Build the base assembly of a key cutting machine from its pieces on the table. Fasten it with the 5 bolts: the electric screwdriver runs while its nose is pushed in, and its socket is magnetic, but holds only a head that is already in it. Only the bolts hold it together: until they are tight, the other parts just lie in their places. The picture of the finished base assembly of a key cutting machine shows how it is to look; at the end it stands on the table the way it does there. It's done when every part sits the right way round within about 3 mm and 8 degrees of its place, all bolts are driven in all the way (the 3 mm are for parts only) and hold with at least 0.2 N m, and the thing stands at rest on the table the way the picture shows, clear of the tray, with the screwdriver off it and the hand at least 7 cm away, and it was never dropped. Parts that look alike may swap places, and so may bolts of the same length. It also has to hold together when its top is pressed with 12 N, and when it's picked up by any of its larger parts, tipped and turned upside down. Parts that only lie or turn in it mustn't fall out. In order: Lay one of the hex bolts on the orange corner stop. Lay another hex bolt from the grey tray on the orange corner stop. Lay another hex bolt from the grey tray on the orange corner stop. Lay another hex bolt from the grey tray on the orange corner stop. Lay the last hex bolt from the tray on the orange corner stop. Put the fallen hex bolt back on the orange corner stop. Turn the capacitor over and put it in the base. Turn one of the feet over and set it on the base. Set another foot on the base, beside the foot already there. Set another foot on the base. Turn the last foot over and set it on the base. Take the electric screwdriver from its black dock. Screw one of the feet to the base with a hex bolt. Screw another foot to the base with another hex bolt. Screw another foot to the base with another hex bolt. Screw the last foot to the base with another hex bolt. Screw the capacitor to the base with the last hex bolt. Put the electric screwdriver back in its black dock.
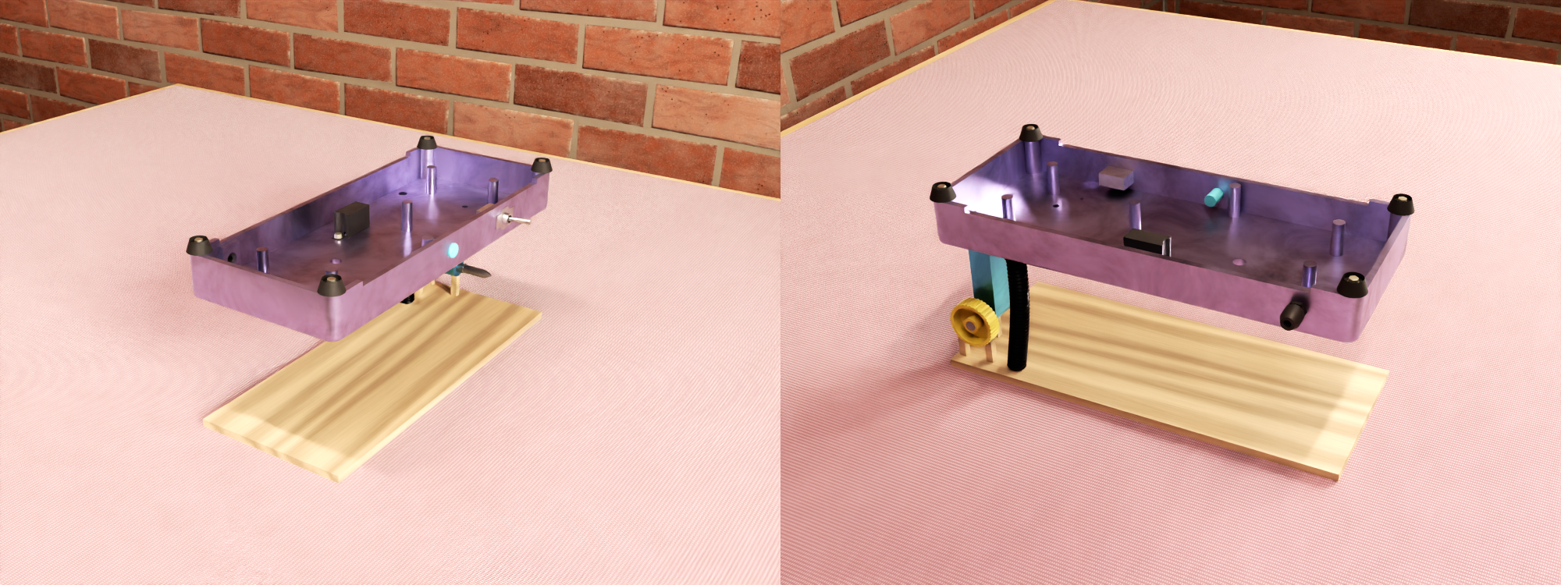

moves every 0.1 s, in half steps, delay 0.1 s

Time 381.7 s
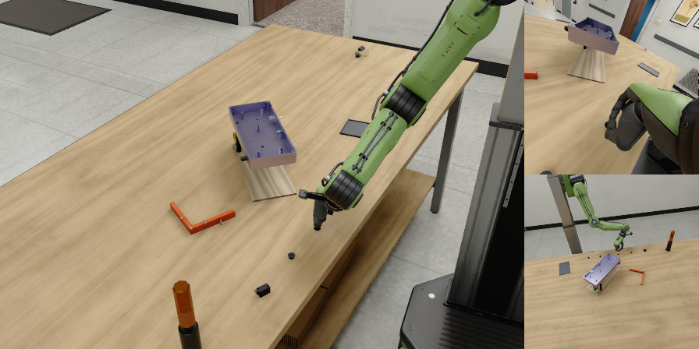C535 R524724510478597508511495599000t518540606i520553608m507544566r490542559e577657535

R497506525506504502500 B546498458
R499504521503504503500 B552498453
R499504519504504501500 B557498448
R501504515504504501500 B561497444
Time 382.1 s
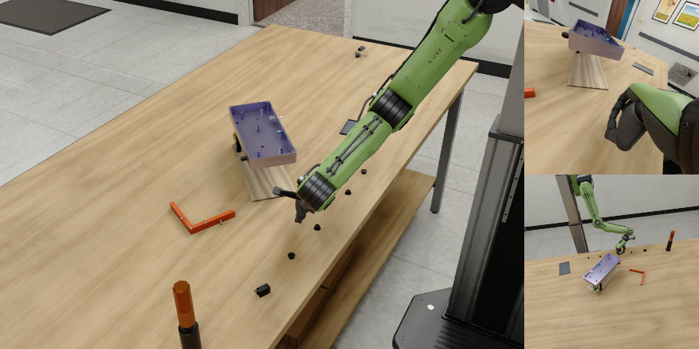C535 R513725516478596515528492596000t518540606i520553608m507544566r490542559e569657530

R501504513504504501500 B565496440
R501504513 B567496439
R502502511502502501500 B569496438
R502502505 B570496437
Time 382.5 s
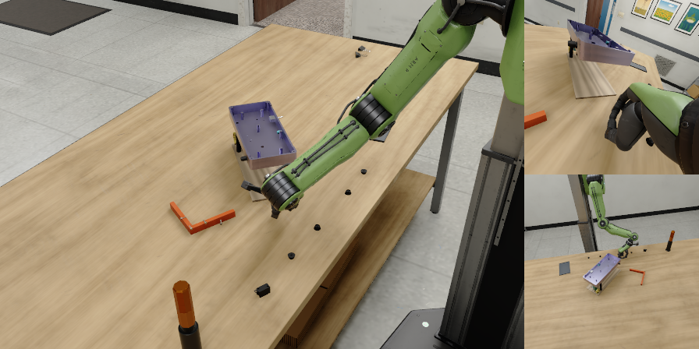C535 R500726523481596522547490588000t518540606i520553608m507544566r490542559e557657525

R501502503 B571496436
B569496438
R499500502 B566496440
R498498499 B562496444
